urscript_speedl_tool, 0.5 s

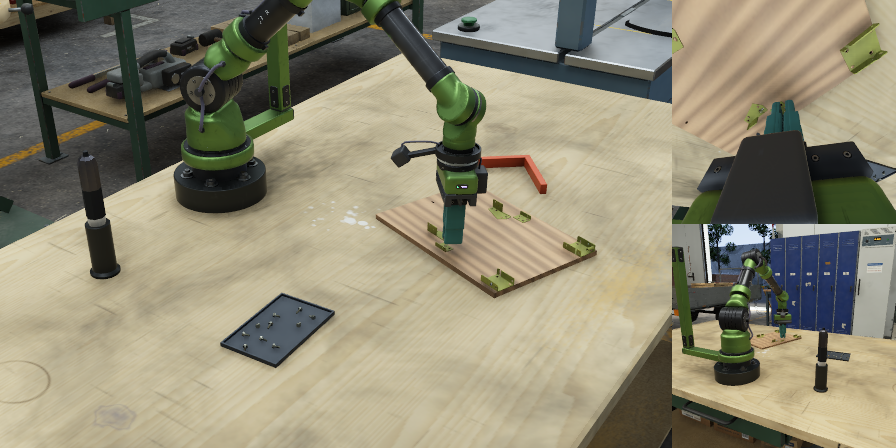R 174 704 1241, -2 100 -1, 5 -1 -100, 6. Camera 1503, -1 48 88, 100 2 0

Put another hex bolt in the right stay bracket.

speedl(in_tool([0.009, -0.007, 0.005, 0.00, -0.02, 0.00]), a=5)
rq_move(255)
